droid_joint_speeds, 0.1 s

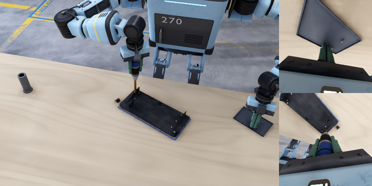R joints 94 44 -73 133 -96 102 -128, 350 -166 204, -1 0 -100, 56 -83 0, 35. L joints 87 80 -107 123 39 -45 57, 382 380 18, 37 -5 -93, 14 99 0, 2. Torso joints 448. Base. Camera 1185 44 959, -67 -15 -72, -23 97 1

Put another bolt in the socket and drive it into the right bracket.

[0.24, -0.31, -0.23, -0.09, 0.08, -0.09, 0.27, 0.77, 0.08, 0.08, 0.05, 0.12, 0.19, -0.07, -0.02, 0.97, 0.001, 0.000, 0.000, 0.00]
